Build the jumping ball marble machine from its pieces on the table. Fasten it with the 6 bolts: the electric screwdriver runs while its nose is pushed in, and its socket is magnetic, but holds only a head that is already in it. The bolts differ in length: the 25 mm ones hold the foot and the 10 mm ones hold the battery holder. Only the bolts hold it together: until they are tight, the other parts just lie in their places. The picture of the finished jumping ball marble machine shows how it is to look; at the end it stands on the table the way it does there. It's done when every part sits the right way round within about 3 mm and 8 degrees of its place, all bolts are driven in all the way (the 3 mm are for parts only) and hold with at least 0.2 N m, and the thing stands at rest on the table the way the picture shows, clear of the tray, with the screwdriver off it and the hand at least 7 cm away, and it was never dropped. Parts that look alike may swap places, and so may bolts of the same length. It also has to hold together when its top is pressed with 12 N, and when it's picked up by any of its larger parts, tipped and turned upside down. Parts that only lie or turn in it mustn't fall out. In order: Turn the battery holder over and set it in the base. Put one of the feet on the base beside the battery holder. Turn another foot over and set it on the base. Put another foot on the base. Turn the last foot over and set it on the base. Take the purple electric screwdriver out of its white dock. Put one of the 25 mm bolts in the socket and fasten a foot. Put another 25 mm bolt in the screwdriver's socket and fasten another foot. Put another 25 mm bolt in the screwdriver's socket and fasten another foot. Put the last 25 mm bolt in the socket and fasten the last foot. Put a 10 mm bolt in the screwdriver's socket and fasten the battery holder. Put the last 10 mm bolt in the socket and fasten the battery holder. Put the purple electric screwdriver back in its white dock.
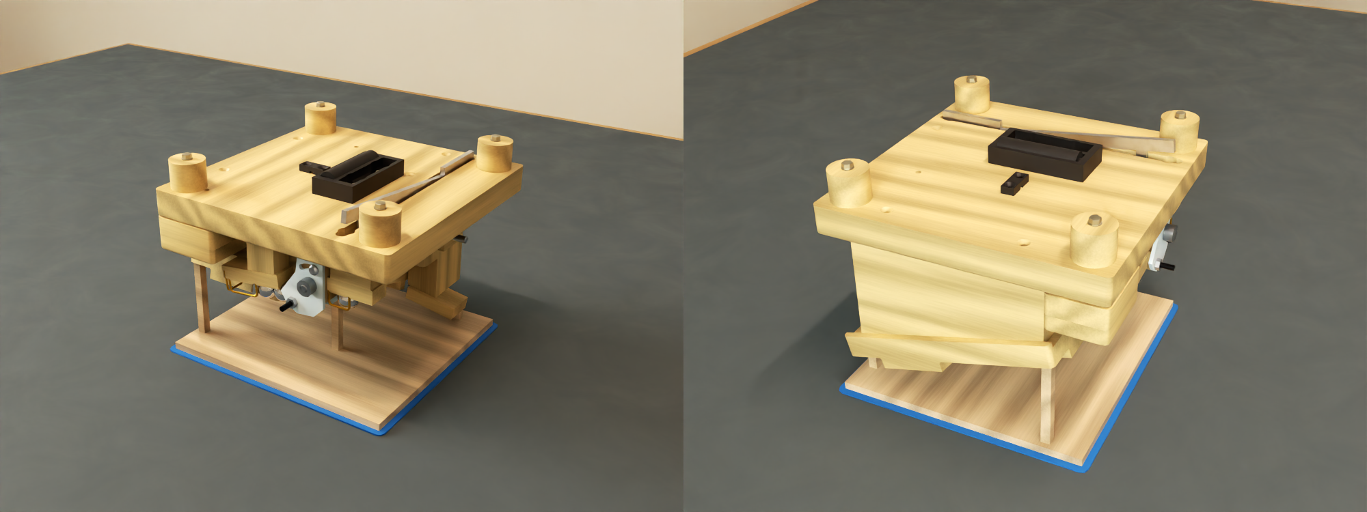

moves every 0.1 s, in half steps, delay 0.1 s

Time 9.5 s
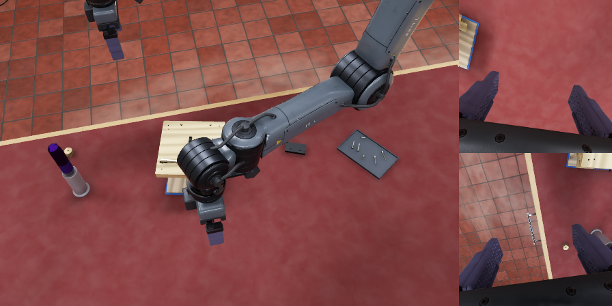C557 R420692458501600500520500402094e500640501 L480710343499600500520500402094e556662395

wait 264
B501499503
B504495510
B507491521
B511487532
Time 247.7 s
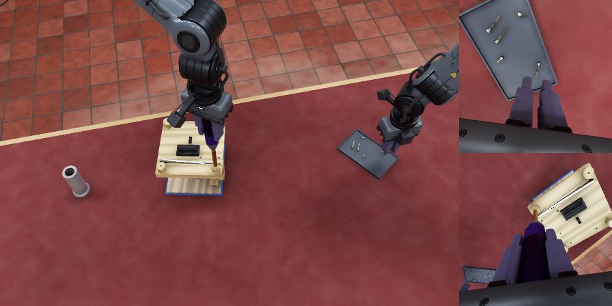C557 R479698392500600499411501546029e425595427 L600758415500600499598500521013e628618407

R501510502
hold
R501508502e506498498
hold
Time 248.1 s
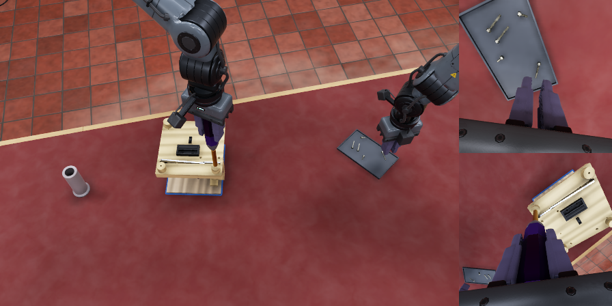C557 R480698392500600499411501546029e426595427 L600758415500600499598500521013e627617406

hold
hold
hold
hold
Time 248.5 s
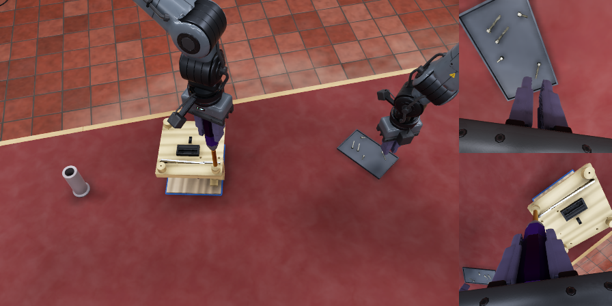C557 R480699392500600499411501546029e426595427 L600758415500600499598500521013e627617406

hold
R499508503
hold
hold
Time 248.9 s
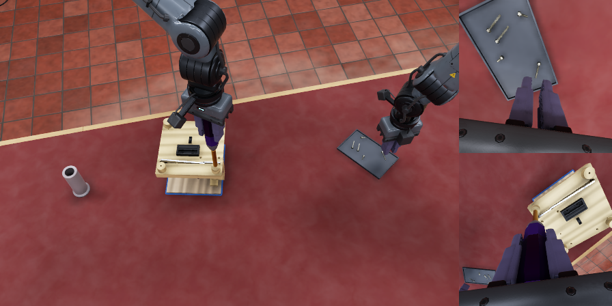C557 R479699392500600499411501546029e426595427 L600758415500600499598500521013e627617406

R500506500
hold
R501508502
hold
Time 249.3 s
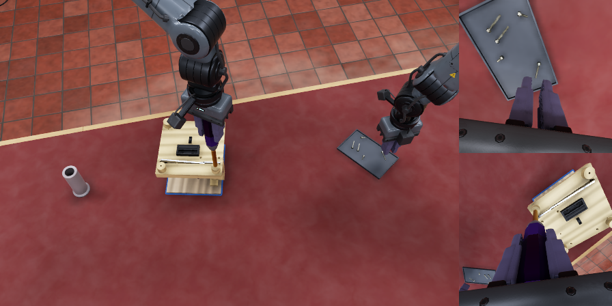C557 R479699392500600499411501546029e426595427 L600758415500600499598500521013e627617406

hold
hold
hold
hold
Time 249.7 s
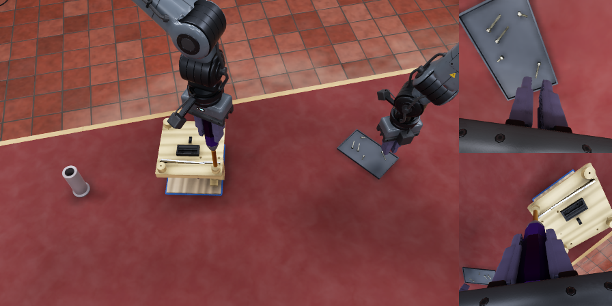C557 R480699392500600499411501546029e426595427 L600758415500600499598500521013e627617406

hold
hold
hold
R500508500
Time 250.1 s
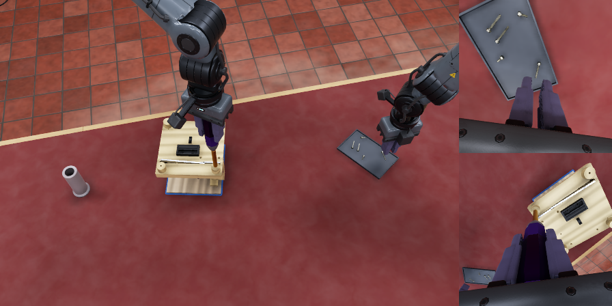C557 R479699392500600499411501546029e426595427 L600758415500600499598500521013e627617406

hold
hold
hold
hold
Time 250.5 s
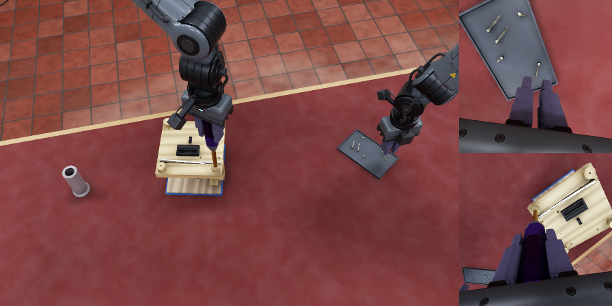C557 R479699392500600499411501546029e426595427 L600758415500600499598500521013e627617406

hold
R501508502
hold
hold
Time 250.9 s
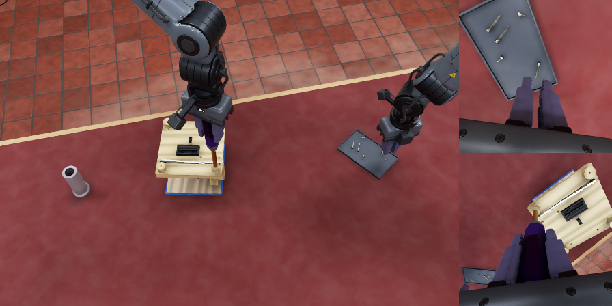C557 R480699392500600499411501546029e426595427 L600758415500600499598500521013e627617406

hold
R500508500
hold
R500508500
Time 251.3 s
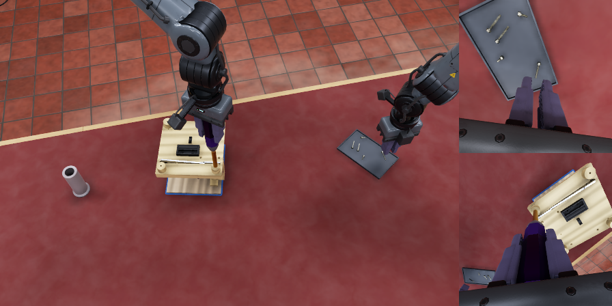C557 R479700391500600499411501546029e426595427 L600758415500600499598500521013e627617406

hold
hold
R501508502
hold
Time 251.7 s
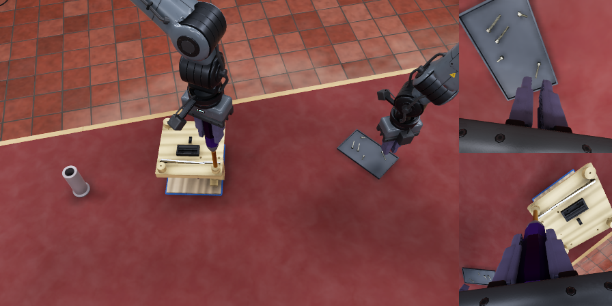C557 R480700391500600499411501546029e426596427 L600758415500600499598500521013e627617406

R502510499
hold
R501510502
hold
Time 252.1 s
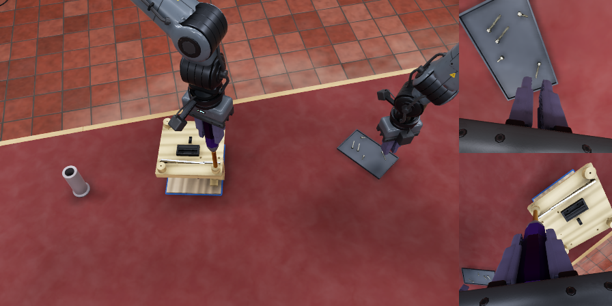C557 R480700391500600499411500546029e427596427 L600758415500600499598500521013e627617406

hold
R500510500
hold
hold
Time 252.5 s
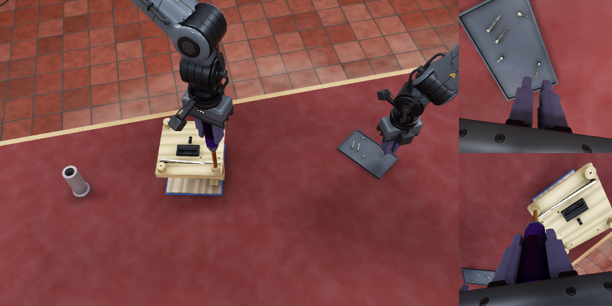C557 R480700391500600499411500546029e427596427 L600758415500600499598500521013e627617406

hold
hold
hold
hold
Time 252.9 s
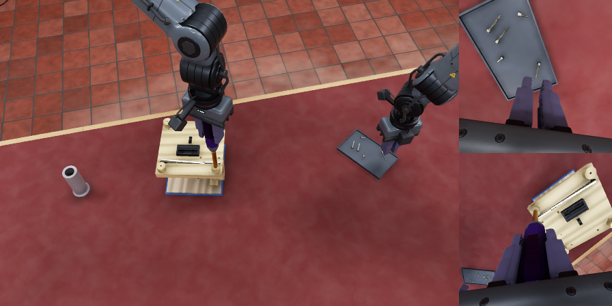C557 R480700391500600499411500545029e427596427 L600758415500600499598500521013e627617406

hold
hold
hold
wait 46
R501506502 L501504502
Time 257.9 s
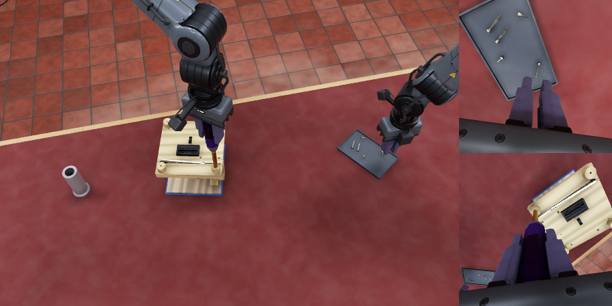C557 R480700391500600499411501546029e427596427 L600758415500600499598500521013e627617406

R501500502 L503510501
R499488504 L503520503
R498472507 L504530505
R497452516 L500536506
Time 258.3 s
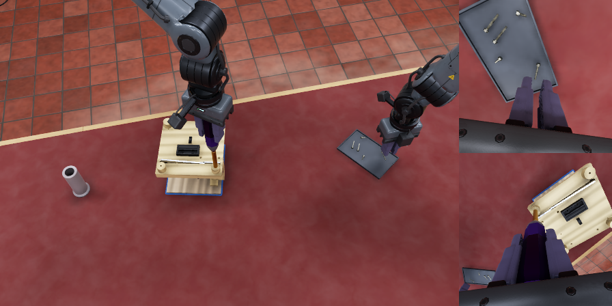C557 R480698392500600498411501546029e425594427 L600761415500600499598500521013e625621405

R497436524 L499536503
R497432530 L501530502
R499436536 L501518502
R500448532
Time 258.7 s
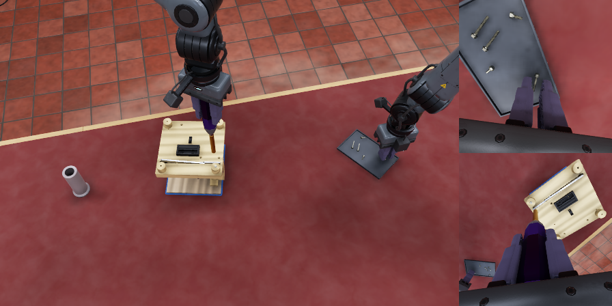C557 R479685398500600498411501546029e420585430 L600768416500600499598500521013e622627405

R500464519 L499502498
R499480511
R499490504
hold
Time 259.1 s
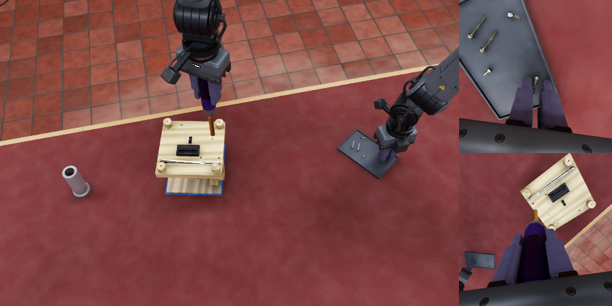C557 R479678402500600499411501546029e418582431 L600769416500600499598500521013e622627405

hold
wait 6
L500500500500500500487
hold
hold
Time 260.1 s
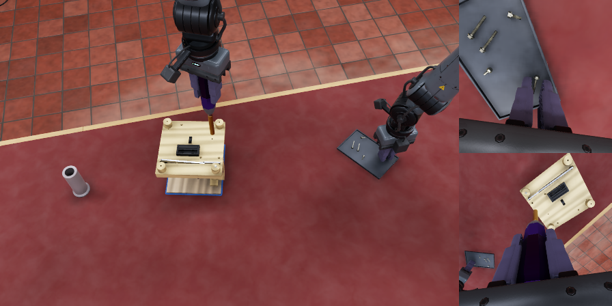C557 R479678402500600499411501546029e418582431 L600769416500600499598500521013e622627405

hold
hold
hold
hold
hold
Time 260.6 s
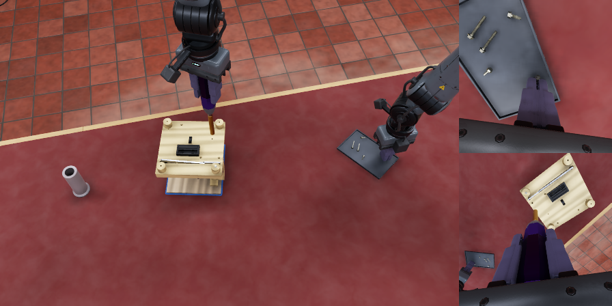C557 R479678402500600499411501546029e418582431 L600769416500600499598500521002e622627405

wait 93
L500500500500500500515
L500500500500500500506
hold
hold
hold
hold
L502500499
